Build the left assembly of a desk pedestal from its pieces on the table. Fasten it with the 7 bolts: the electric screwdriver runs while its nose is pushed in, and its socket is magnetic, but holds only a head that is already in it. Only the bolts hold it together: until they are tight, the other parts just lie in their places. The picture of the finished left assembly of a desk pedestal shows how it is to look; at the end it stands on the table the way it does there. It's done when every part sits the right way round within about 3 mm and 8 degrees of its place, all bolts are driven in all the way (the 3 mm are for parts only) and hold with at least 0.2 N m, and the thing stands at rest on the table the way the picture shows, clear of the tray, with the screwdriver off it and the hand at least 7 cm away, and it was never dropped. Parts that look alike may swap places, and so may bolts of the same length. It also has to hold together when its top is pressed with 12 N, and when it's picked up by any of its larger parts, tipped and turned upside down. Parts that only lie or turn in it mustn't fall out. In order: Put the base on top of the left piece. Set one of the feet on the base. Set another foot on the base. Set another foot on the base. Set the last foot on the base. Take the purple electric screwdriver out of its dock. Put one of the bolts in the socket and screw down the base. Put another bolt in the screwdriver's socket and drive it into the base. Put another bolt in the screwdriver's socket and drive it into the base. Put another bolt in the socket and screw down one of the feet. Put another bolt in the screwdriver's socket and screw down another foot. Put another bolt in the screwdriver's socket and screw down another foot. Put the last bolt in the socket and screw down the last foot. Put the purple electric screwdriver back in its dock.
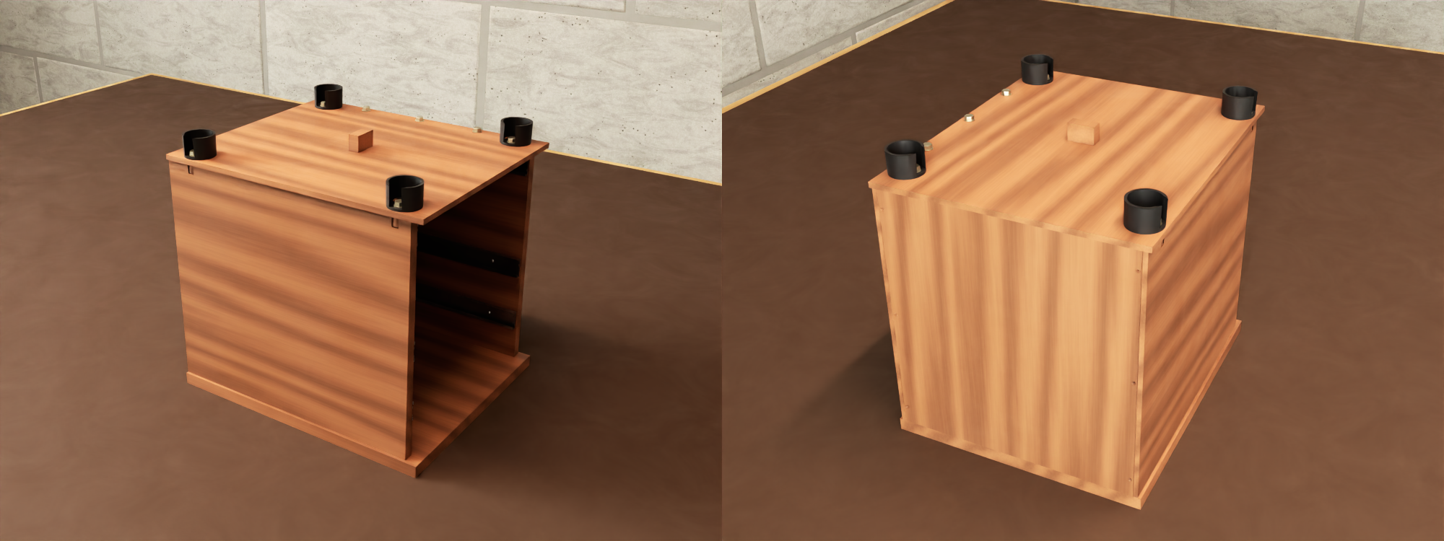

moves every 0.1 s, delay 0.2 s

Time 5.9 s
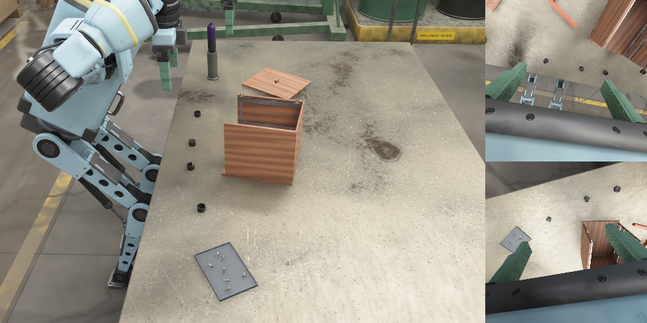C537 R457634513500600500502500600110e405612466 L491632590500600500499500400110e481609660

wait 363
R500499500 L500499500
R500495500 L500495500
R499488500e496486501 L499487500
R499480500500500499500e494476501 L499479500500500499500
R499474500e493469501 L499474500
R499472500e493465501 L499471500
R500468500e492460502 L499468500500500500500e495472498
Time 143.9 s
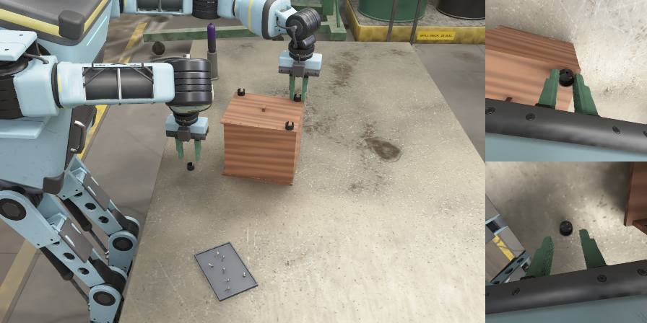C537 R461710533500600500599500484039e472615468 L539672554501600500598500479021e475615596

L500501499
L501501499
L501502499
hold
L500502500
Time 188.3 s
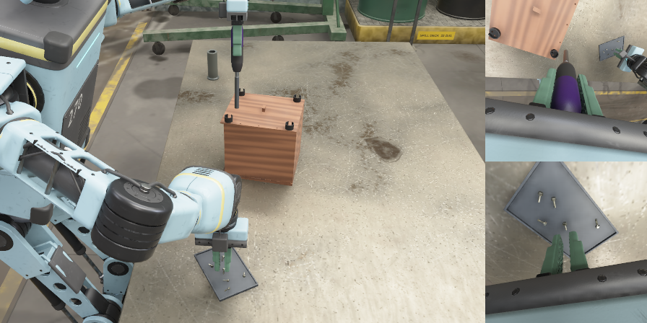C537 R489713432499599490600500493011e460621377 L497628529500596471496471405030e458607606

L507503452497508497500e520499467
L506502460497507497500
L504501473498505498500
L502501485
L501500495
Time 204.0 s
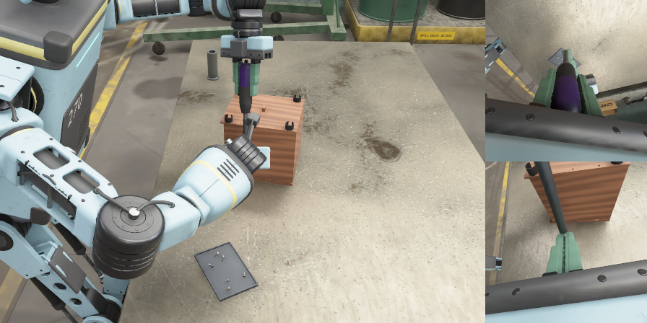C537 R501673484502560580600500498001e458630377 L502637497500594466586483452030e472610583

hold
hold
hold
hold
hold
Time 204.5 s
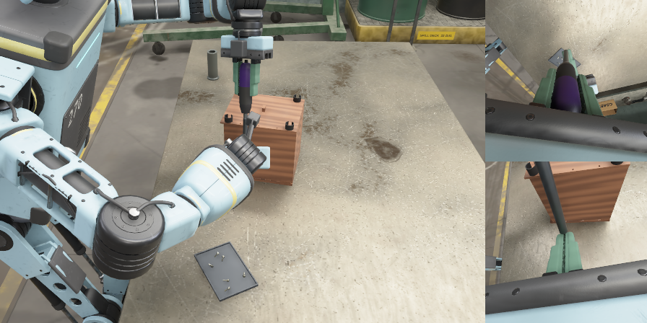C537 R501673484502560580600500498001e458630377 L502637497499594466586483451030e473614581

hold
hold
hold
hold
hold
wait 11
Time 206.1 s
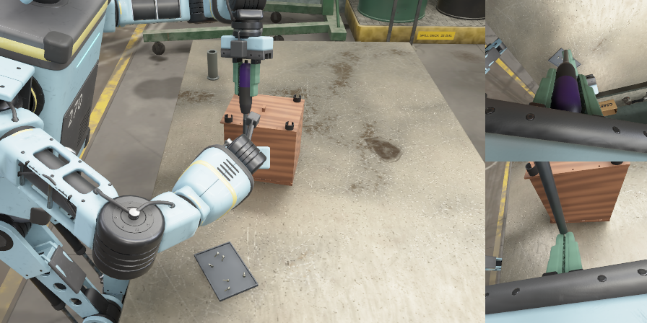C537 R501673484502560580600500498001e458630377 L502638497499594466586483451030e473614581

hold
hold
hold
hold
hold
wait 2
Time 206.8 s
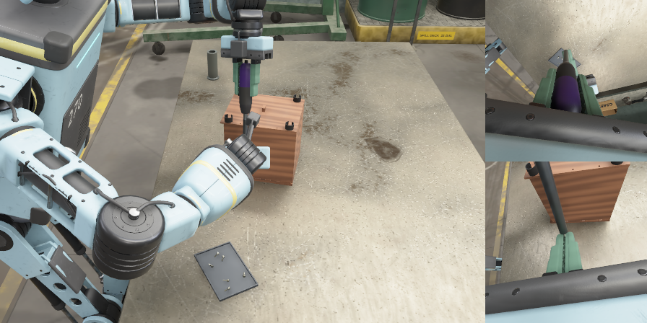C537 R501673484502560580600500498001e458630377 L502638497499594466586483451030e473614581

hold
hold
hold
hold
hold
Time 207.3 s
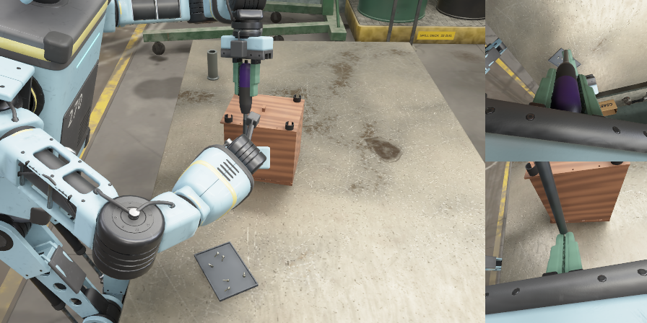C537 R501673484502560580600500498001e458630377 L502638497499594466586483451030e473614581

hold
hold
hold
hold
hold
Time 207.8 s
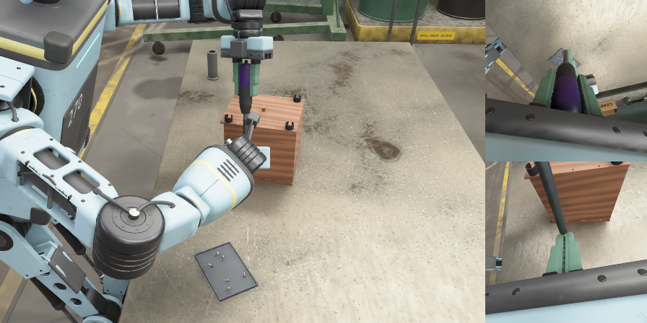C537 R501673484502560580600500498001e458630377 L502638497499594466586483451030e473614581

hold
hold
hold
hold
hold
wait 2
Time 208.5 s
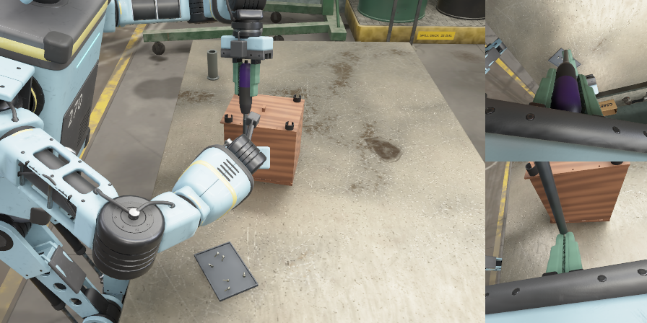C537 R501673484502560580600500498001e458630377 L502638497499594466586483451030e473615581

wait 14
R500501500500500500514
R500501500500500500512
hold
hold
R500501499 L500497501
